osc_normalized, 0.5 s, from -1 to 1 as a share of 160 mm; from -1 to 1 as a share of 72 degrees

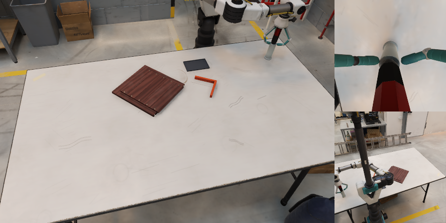R 351 303 853, -2 0 -100, 87 -50 -2, 44, tips 0 -28 167, 25 14 167, -24 14 167. Base. Camera 1486 -702 1783, -63 18 -76, 26 96 1

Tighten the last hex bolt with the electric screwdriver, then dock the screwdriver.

[0.001, 0.003, 0.077, 0.000, 0.000, 0.000, 0.35, 0.000, -0.036, 0.075, 0.028, 0.017, 0.073, -0.031, 0.017, 0.075, 0.000, 0.000, 0.000]
